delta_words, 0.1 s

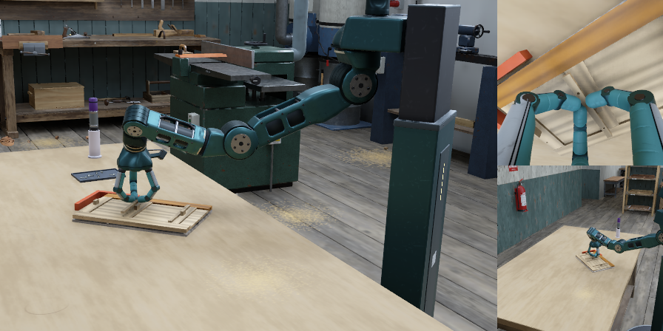R -289 562 1702, 0 100 -4, 24 -4 -97, 6, tips 0 -8 136, 15 9 136, -7 4 136. Base. Camera 593, 1 26 97, 100 -3 0

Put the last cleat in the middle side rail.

R down 7 tipnear 2 close 6t500501499i497498498m503498498
